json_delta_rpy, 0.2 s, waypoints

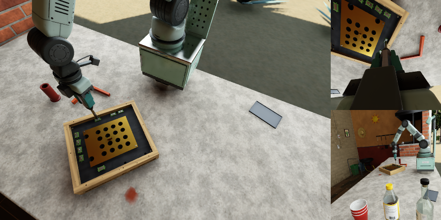R 429 -146 185, 0 0 -100, -2 -100 0, 29. Camera 604 231 644, -51 -19 -84, -44 89 6

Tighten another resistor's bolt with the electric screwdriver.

{"arm": {"position": {"x": 0.0, "y": -0.2, "z": -0.3}, "rotation": {"roll": 0.1, "pitch": -0.1, "yaw": -0.2}, "grip": 0.00}}
